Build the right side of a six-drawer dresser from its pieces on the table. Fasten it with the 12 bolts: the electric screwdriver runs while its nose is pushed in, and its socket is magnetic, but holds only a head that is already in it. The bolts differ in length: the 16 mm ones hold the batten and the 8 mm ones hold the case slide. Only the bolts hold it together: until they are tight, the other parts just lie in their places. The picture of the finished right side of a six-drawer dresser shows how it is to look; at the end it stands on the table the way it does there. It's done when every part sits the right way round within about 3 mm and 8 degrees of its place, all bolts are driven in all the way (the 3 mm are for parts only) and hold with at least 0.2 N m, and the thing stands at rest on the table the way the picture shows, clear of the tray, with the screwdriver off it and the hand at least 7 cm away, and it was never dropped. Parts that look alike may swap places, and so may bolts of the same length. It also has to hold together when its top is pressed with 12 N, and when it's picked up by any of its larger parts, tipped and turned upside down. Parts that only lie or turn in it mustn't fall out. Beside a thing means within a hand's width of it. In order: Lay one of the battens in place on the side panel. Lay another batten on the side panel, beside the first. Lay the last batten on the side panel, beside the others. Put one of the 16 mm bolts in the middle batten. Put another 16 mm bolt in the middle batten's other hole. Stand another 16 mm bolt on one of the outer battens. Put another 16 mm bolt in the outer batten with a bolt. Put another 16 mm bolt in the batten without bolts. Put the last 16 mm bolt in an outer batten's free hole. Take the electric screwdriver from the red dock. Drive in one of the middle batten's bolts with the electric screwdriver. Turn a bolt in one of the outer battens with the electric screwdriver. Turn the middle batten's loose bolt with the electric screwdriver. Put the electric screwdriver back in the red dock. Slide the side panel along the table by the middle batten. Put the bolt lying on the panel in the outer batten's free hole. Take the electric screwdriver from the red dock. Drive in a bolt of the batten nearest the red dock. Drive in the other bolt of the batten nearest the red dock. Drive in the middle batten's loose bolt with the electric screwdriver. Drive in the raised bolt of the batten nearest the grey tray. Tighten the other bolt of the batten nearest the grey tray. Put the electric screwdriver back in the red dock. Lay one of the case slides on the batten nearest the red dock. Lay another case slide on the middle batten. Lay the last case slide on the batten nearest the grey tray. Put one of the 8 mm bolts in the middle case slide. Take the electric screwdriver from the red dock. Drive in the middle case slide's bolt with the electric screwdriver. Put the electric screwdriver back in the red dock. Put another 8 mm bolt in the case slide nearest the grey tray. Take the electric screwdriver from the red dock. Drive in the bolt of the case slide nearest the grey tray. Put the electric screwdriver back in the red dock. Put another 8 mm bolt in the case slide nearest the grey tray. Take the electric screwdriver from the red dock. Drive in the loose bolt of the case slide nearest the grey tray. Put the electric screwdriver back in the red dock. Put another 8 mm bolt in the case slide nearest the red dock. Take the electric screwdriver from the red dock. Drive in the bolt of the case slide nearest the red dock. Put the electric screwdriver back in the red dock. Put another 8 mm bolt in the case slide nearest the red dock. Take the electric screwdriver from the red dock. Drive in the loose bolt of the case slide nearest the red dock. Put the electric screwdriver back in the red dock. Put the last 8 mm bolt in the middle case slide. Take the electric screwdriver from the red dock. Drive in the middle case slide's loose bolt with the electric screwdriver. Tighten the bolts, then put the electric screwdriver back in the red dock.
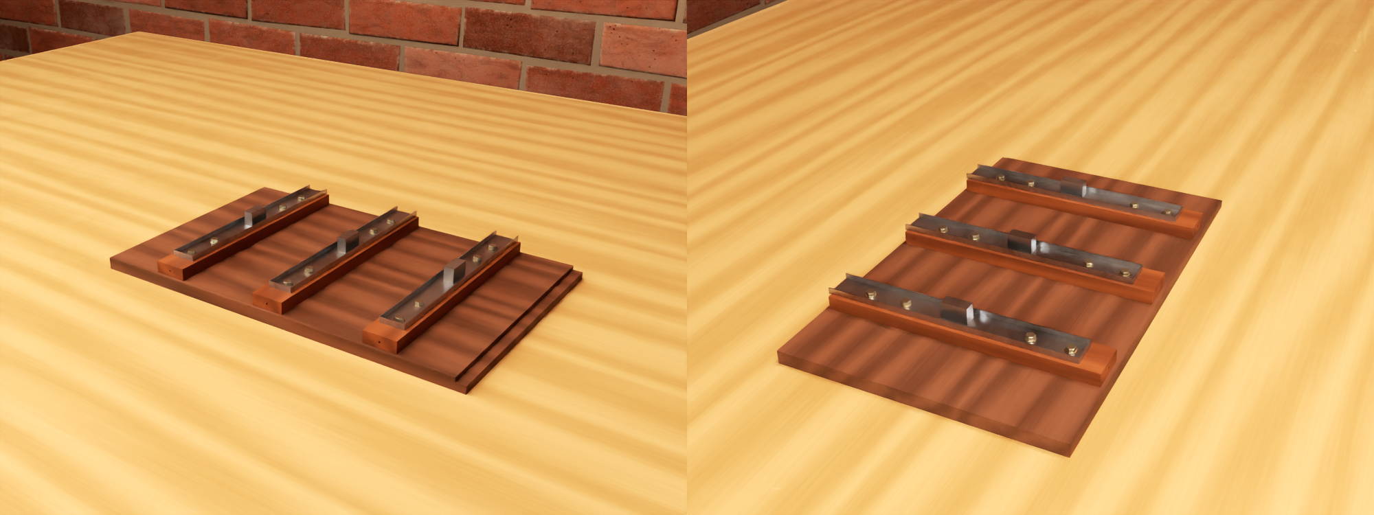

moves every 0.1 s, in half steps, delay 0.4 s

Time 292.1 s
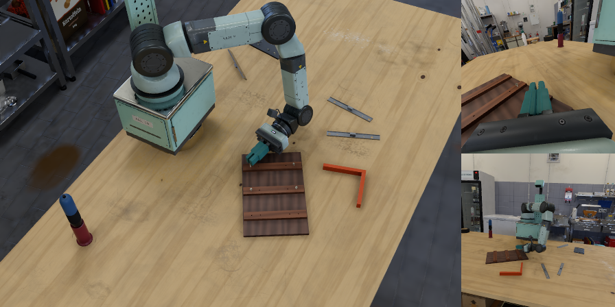C550 R493854538431516430429500570005e517765594

hold
hold
hold
hold
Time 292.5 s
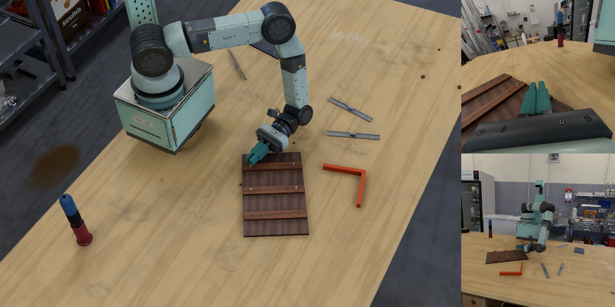C550 R493854538431517430429500570005e517765594

hold
R500502500
hold
R500504500
